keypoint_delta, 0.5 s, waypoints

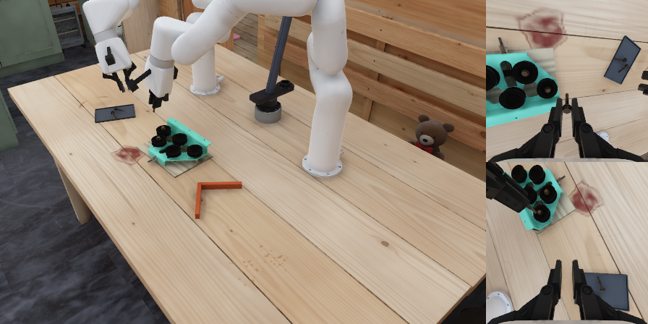R -408 649 1262, 31 87 -39, -94 22 -24, 15. L -285 653 1161, -28 95 15, -61 -29 73, 13. Camera 810, 0 62 79, 100 0 0

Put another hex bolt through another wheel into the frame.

R495497512475515506475523560 L576527499528513412515494432
